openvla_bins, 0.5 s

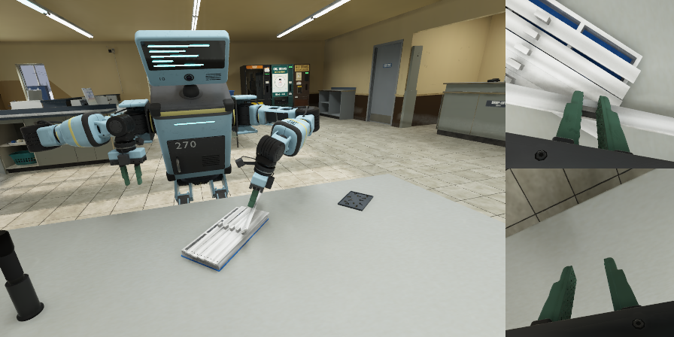R -442 48 914, 4 94 33, 100 -7 6, 34. L -2 119 870, -29 88 37, 19 -32 93, 17. Base. Camera 474, -4 -95 -32

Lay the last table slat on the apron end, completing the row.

128 128 128 128 128 128 79 78 131 107 148 137 197 0 128 128 128
